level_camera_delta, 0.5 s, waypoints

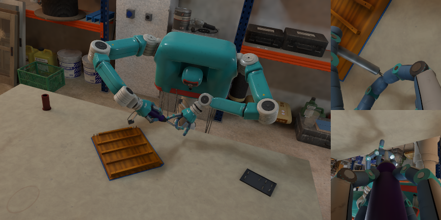R 43 732 1108, 71 61 35, -3 -47 88, 29, tips 0 -20 123, 21 0 122, 0 22 122, -21 0 122. L 150 829 1161, -64 76 -13, -21 0 98, 0, tips 0 5 111, 76 0 122, 0 -6 111, -75 0 122. Base. Camera 915, 6 53 85, 99 -12 0

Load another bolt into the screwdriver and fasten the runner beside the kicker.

R500499500500500500485t501525485i466495477m506471482r531495480 L500499500501500500511t500508500i510500495m500493500r490500495 B500500500
